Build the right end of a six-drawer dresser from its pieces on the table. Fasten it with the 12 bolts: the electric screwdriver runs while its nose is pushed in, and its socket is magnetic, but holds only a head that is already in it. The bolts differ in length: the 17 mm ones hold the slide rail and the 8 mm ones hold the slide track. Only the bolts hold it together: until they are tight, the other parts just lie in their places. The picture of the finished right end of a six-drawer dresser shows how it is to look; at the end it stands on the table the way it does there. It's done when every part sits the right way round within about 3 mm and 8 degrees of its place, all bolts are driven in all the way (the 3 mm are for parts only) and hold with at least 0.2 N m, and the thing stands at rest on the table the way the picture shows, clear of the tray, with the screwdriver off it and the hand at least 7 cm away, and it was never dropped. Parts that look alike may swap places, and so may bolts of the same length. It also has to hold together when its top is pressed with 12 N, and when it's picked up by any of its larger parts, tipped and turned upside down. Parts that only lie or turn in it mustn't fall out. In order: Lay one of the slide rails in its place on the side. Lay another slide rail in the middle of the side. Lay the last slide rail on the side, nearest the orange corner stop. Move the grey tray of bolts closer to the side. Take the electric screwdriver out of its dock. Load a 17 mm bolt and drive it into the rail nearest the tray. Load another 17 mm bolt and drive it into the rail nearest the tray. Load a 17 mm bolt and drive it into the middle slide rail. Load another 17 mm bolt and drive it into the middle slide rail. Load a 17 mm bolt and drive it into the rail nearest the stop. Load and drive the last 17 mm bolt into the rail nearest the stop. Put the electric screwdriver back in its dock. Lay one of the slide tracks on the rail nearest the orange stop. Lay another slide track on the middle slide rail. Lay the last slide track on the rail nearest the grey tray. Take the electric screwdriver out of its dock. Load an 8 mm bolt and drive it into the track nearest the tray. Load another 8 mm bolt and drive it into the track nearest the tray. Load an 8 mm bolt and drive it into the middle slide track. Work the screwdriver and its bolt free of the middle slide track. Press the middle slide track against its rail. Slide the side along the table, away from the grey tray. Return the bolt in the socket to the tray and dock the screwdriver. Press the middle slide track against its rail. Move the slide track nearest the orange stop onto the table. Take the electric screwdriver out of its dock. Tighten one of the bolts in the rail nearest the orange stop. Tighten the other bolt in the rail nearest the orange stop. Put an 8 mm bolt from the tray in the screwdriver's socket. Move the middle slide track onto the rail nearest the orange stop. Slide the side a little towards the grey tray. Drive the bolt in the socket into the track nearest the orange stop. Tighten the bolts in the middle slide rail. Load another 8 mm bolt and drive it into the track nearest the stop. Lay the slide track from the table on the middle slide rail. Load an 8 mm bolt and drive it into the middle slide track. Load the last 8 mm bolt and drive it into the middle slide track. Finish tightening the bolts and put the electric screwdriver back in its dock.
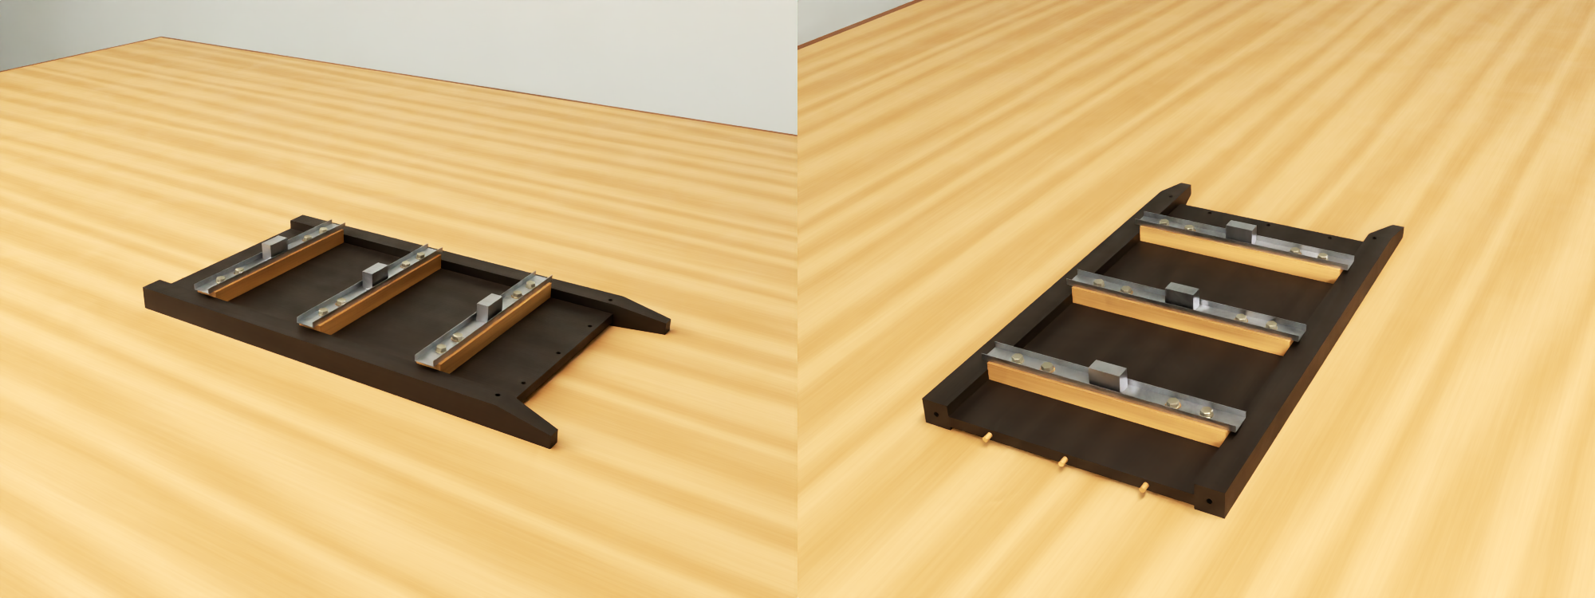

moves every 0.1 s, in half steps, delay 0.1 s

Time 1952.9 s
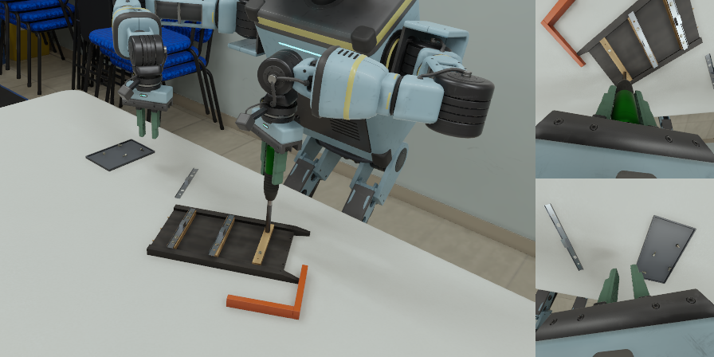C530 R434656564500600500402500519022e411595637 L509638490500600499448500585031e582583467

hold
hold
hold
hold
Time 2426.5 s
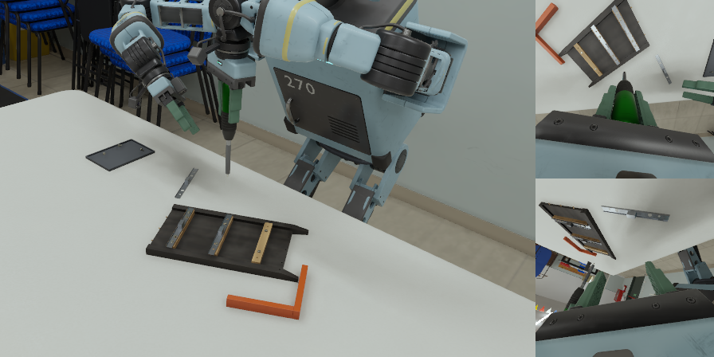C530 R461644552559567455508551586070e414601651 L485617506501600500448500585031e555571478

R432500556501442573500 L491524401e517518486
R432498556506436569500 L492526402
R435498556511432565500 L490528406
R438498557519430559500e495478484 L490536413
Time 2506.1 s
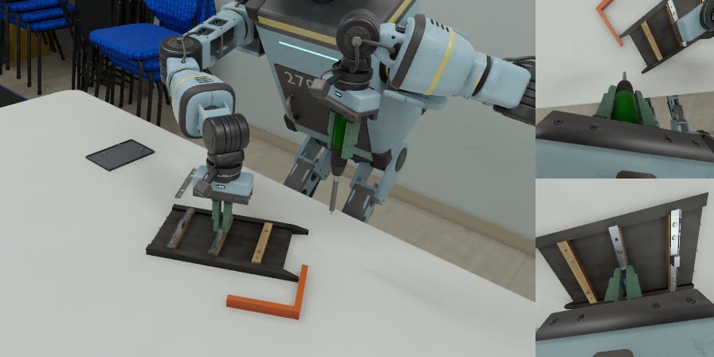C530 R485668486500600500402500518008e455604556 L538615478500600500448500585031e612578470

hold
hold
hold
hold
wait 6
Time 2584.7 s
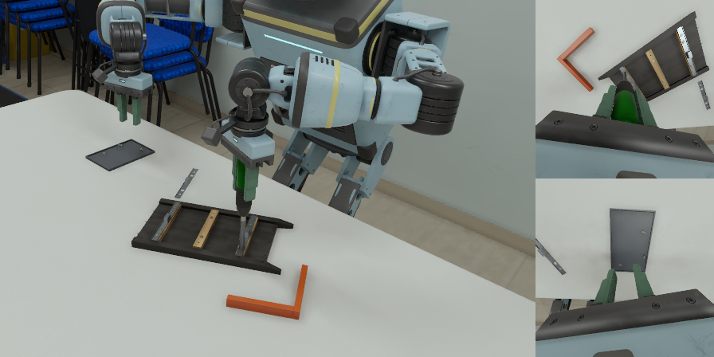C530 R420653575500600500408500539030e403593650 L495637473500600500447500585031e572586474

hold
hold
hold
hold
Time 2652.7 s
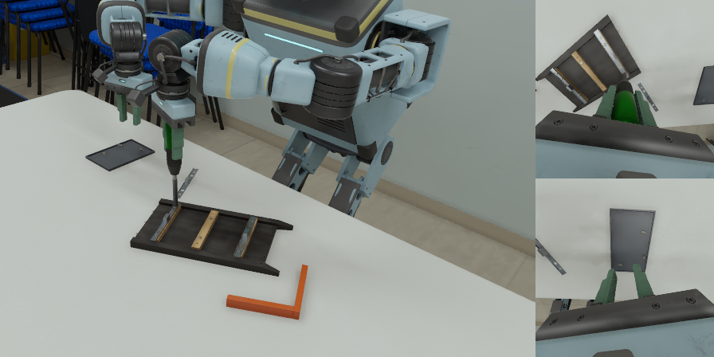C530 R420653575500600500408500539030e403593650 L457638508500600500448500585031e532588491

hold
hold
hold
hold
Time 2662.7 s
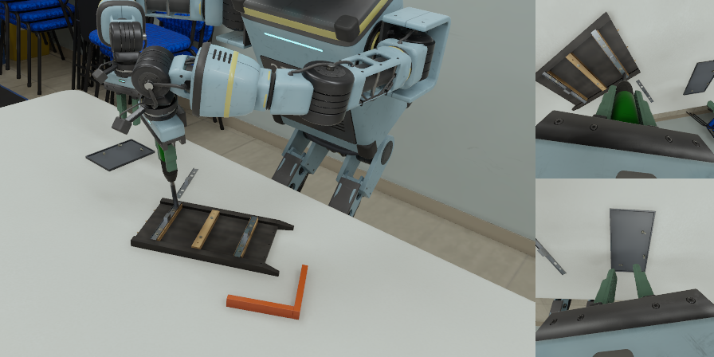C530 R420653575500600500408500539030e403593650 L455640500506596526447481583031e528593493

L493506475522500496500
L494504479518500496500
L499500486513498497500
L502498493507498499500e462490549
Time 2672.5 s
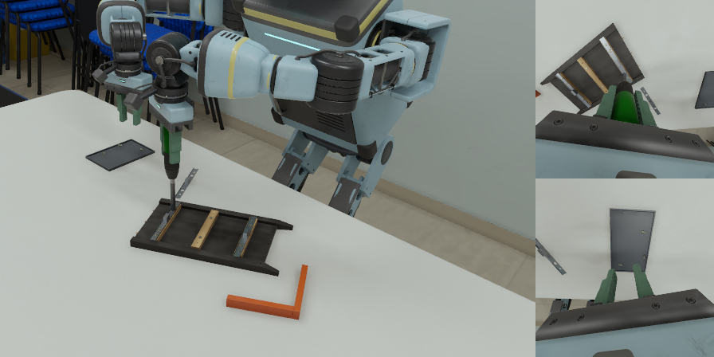C530 R420653575500600500408500539030e403593650 L457638504500600499448501585031e533586490

hold
hold
hold
hold
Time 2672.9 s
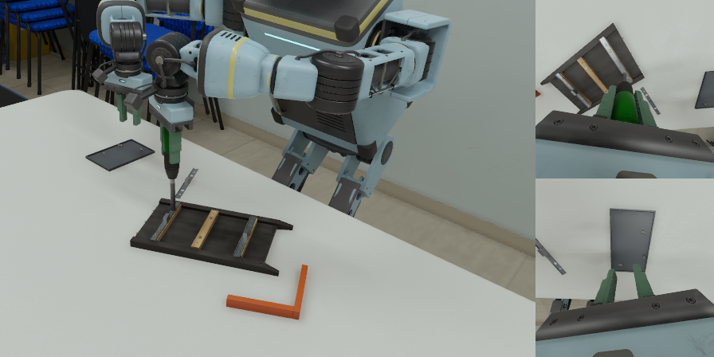C530 R420653575500600500408500539030e403593650 L457638504500600499448501585031e533586490

hold
hold
hold
hold
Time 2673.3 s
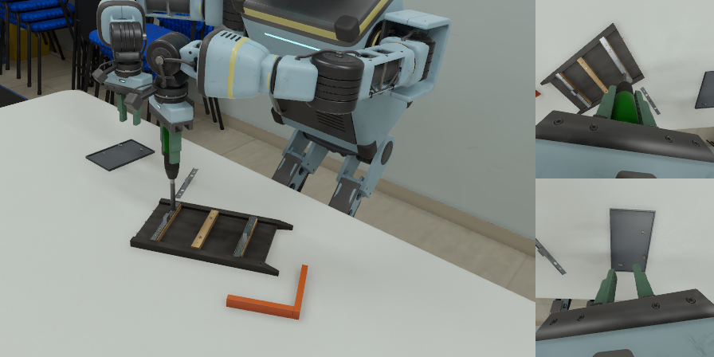C530 R420653575500600500408500539030e403593650 L457638504500600499448501585031e533586490

hold
hold
hold
hold
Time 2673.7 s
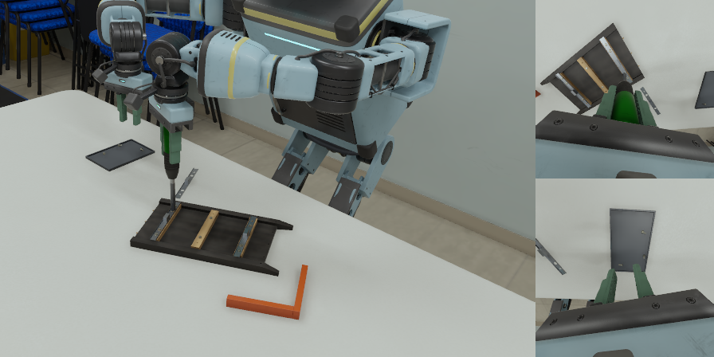C530 R420653575500600500408500539030e403593650 L457638504500600499448501585031e533586490

hold
hold
L501506502
L501508502
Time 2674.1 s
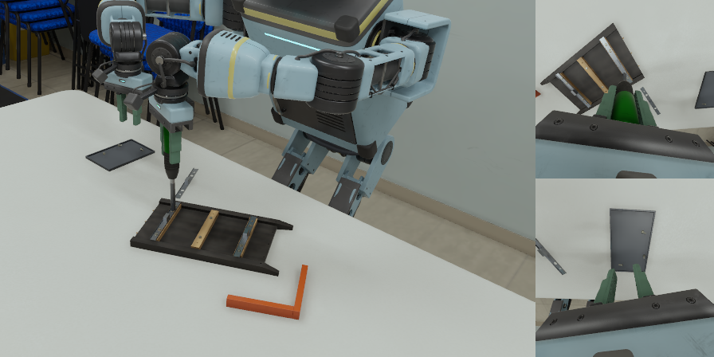C530 R420653575500600500408500539030e403593650 L457638504500600499448501585031e533586490

L502510499
L500512500
hold
L500510500
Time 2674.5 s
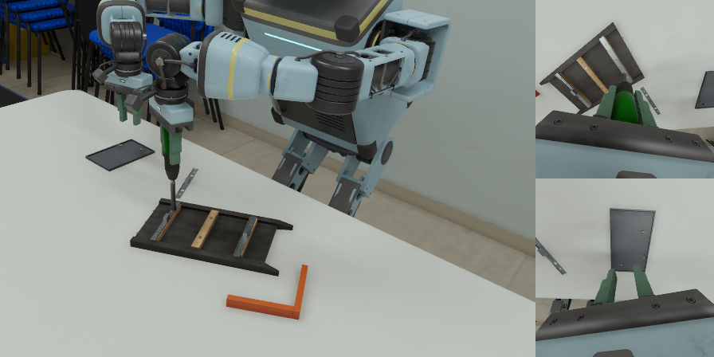C530 R421653575500600500408500539030e403593650 L457639504500600500448500585031e533586490

hold
L502512499500500500500
hold
L502512503
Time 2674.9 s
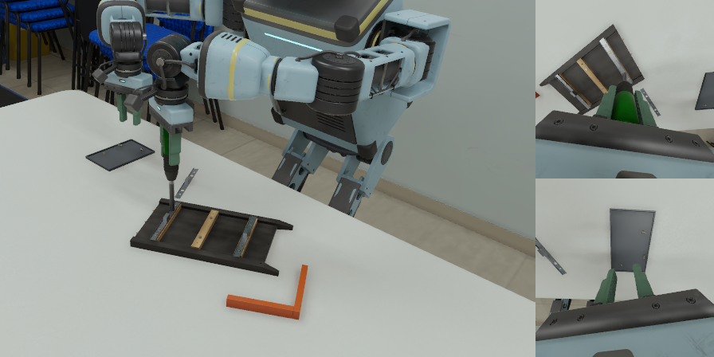C530 R420653575500600500408500539030e403593650 L456639504499600499448500585031e533586490

hold
hold
L501512502
hold
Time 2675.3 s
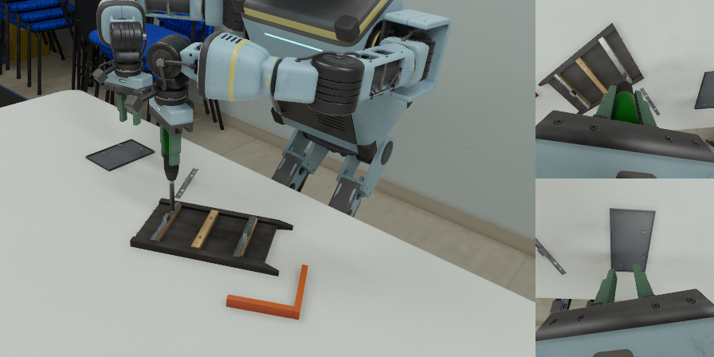C530 R421653575500600500408500539030e403593650 L457639504499600500447500585031e533587490

hold
hold
hold
hold
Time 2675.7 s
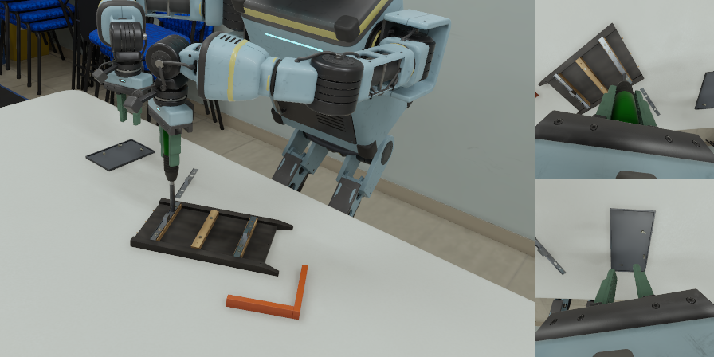C530 R420653575500600500408500539030e403593650 L457639504500600500448500585031e532587490

L501506502
L502504499
L502500499
L503498498
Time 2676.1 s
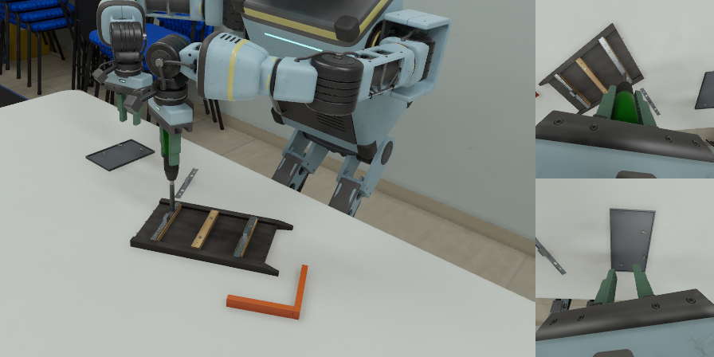C530 R420653575500600500408500539030e403593650 L456639504500600500448500585031e532587490

hold
hold
hold
hold
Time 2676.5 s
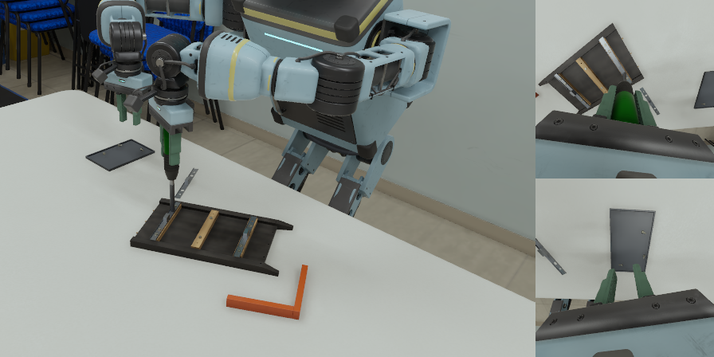C530 R420653575500600500408500539030e403593650 L457639504499600500448499585031e533587490

hold
hold
hold
hold
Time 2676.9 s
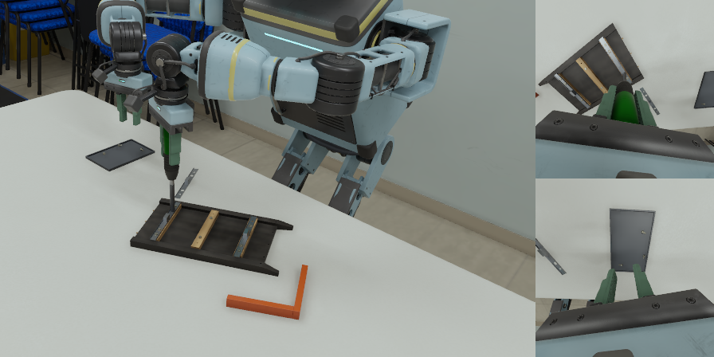C530 R420653575500600500408500539030e403593650 L457639504499600500448499585031e533587490

hold
hold
hold
hold
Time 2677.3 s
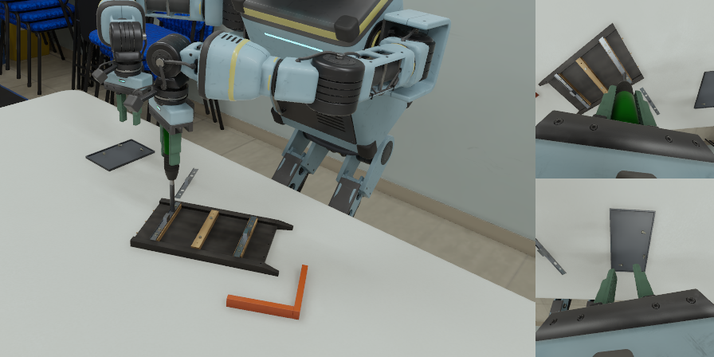C530 R420653575500600500408500539030e403593650 L457639504499600500448499585031e533587490

hold
hold
hold
hold
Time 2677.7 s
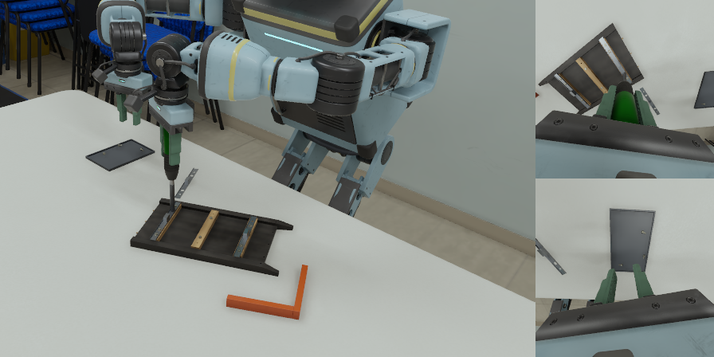C530 R420653575500600500408500539030e403593650 L457639504499600500448499585031e533587490

hold
hold
hold
hold
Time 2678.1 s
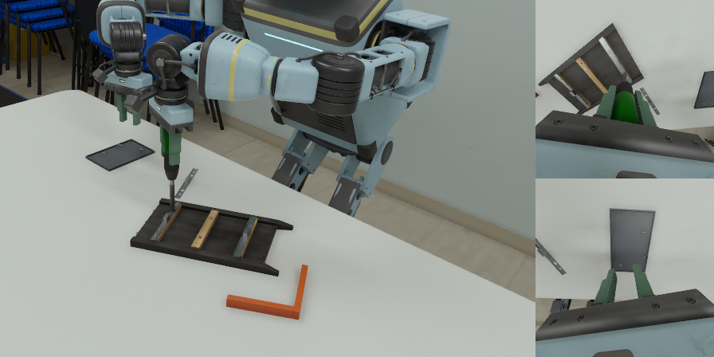C530 R420653575500600500408500539030e403593650 L457639504499600500448499585031e533587490

hold
hold
hold
hold
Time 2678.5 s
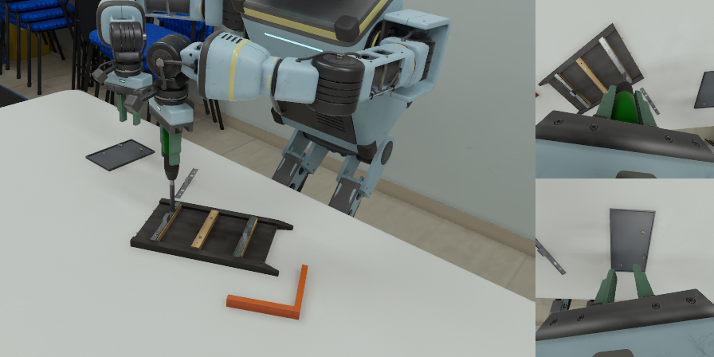C530 R420653575500600500408500539030e403593650 L457639504499600500448499585031e533587490

hold
hold
hold
hold
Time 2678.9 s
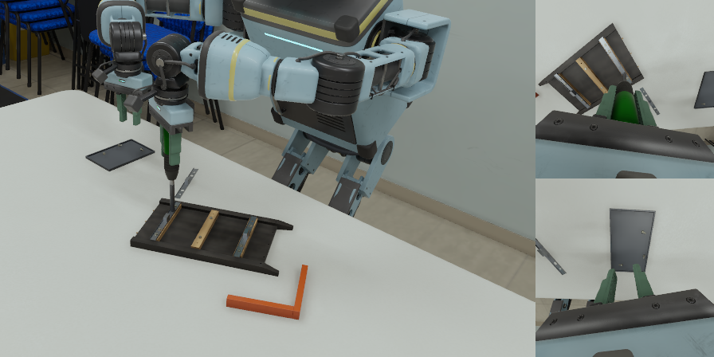C530 R420653575500600500408500539030e403593650 L457639504499600500448499585031e533587490

hold
L502500499
L501498502496500498500
L502498509490500500500
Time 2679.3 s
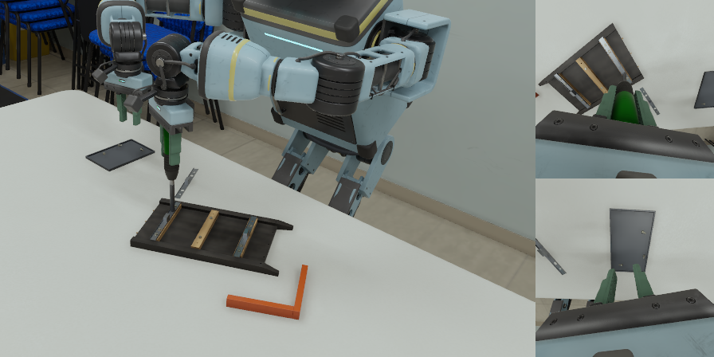C530 R420653575500600500408500539030e403593650 L457639504499600500448499585031e533587490

L504498518481500502500
L507500528475500504500e495476506
L507502532471500505500
L507504535468500505500
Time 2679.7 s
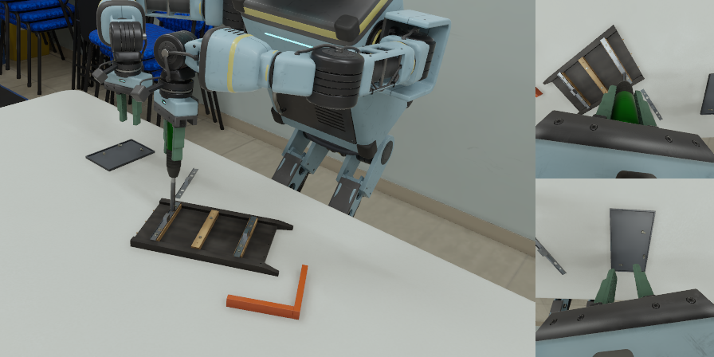C530 R420653575500600500408500539030e403593650 L458639508496599486447510584031e532584491

L505506536468500505500
L505508536469500506500
L506508531472500507500
L503506523478500504500
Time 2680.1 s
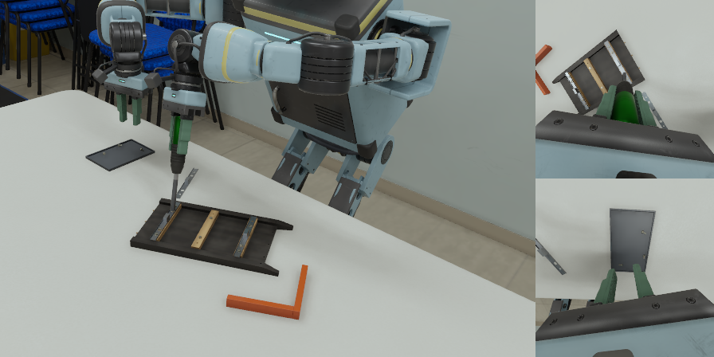C530 R420653575500600500408500539030e403592650 L459640516492592462446528580031e528580495

L502502516487500503500
L502496509494500502500
L501488502
L500482497502500499500
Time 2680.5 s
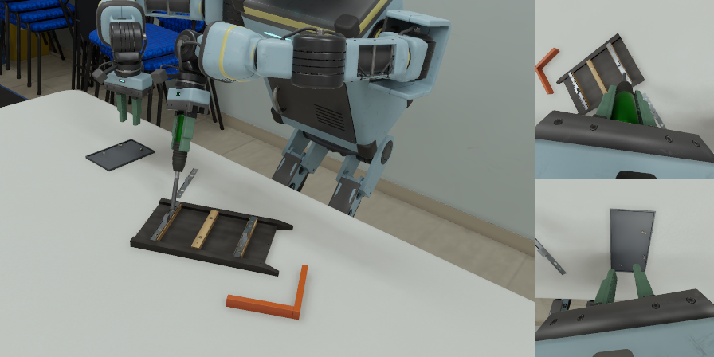C530 R420653575500600500408500539030e403592650 L459641519490588454446534577031e525579498

L498478491504500499500
L496482478510500497500
L492484461518500496500e522496480
L487480434526500495500
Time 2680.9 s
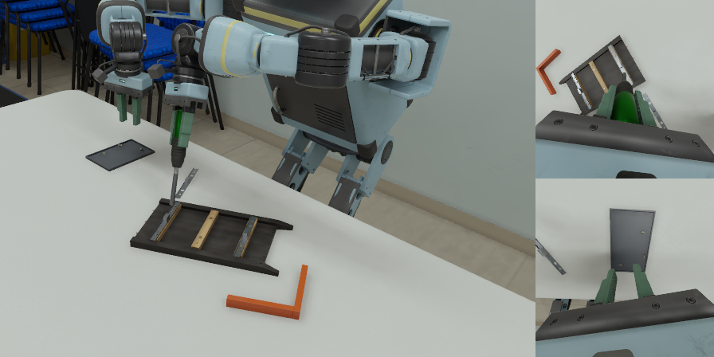C530 R420653575500600500408500539030e403592650 L459637515492591460446530579031e527578496

L480474416531500494500
L477474409535500493500
L474476414535500493500
L477480424531500494500
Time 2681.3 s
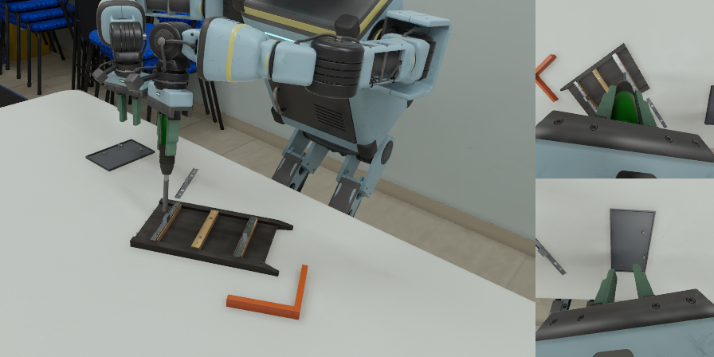C530 R420653575500600500408500539030e403592650 L455632498497598483447513584031e532580492

L481486436525500496500
L488506456516500498500
L493522478507500499500
L497520492502500499500
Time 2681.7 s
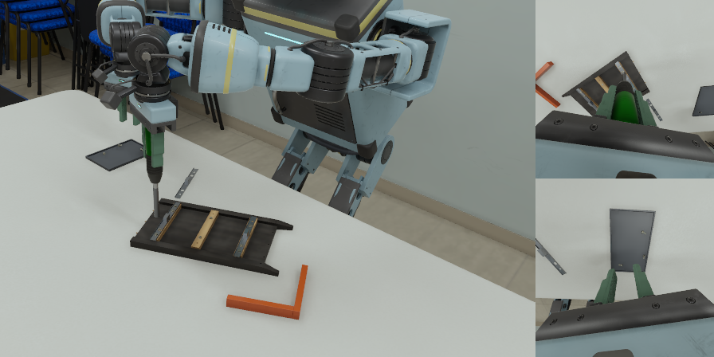C530 R420653575500600500408500539030e403592650 L451632486500600500447500585031e528583495

hold
hold
hold
hold
hold
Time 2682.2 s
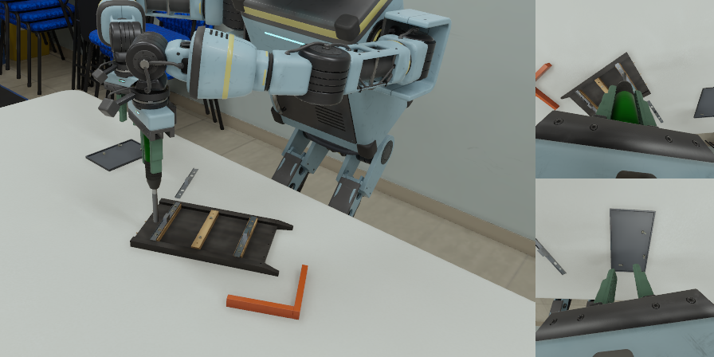C530 R420653575500600500408500539030e403592650 L451633485500600500447500585031e527584495

hold
hold
hold
hold
L500500500
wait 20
L503498500
L508502504
